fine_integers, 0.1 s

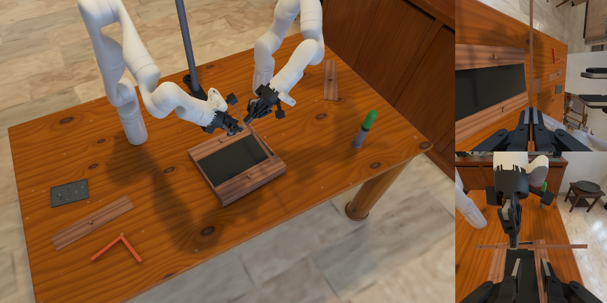R 449 -37 1107, 0 71 -70, 100 0 1, 30. L 406 46 1051, 0 -71 -71, 0 -71 71, 3. Camera 1078 -391 1966, -51 27 -82, 45 89 1
44897,-3740,110743,-17551,-17612,-7404,2966,40623,4573,105078,23552,61,-8,275

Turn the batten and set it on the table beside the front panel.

44845,-2493,109406,-17547,-17612,-7390,2967,40626,4570,105081,23552,59,-7,0
